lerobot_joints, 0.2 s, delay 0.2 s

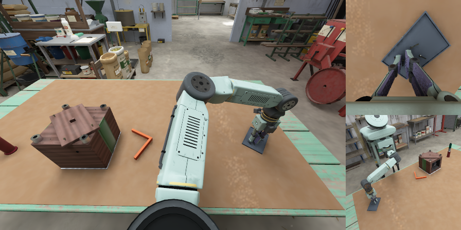R joints 5 108 107 84 70 76 -88, 642 -408 25, 1 0 -100, 8 -100 0, 9. Torso joints 589. Base. Head 0 43. Camera 239 0 564, 73 0 -68, 0 -100 0
{"j1.pos": 4.8, "j2.pos": 107.6, "j3.pos": 106.7, "j4.pos": 83.9, "j5.pos": 70.5, "j6.pos": 76.3, "j7.pos": -88.0, "grip.pos": 7, "t1.pos": 588.8, "forward.pos": 0.0, "left.pos": 0.0, "turn_left.pos": 0.0, "pan.pos": 0.3, "tilt.pos": 43.0}

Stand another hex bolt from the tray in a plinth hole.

{"j1.pos": 5.1, "j2.pos": 106.7, "j3.pos": 107.3, "j4.pos": 83.7, "j5.pos": 71.1, "j6.pos": 75.6, "j7.pos": -88.0, "grip.pos": 8, "t1.pos": 588.8, "forward.pos": 0.0, "left.pos": -0.2, "turn_left.pos": 0.0, "pan.pos": 0.3, "tilt.pos": 43.0}
